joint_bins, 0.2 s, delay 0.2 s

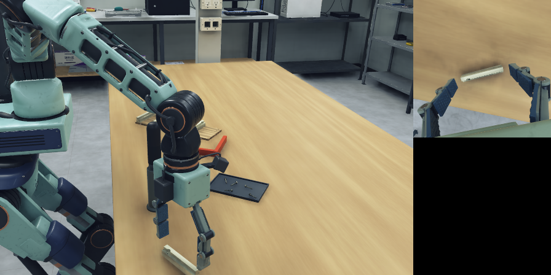R joints 83 57 41 82 -40 57 -62, 339 -491 807, 0 1 -100, 49 -87 -1, 114. Torso joints 305. Base. Camera 230 -1149 1330, 21 89 -40, 97 -22 2

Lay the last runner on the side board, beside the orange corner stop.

128 128 128 128 128 128 128 210 128 128 128 128
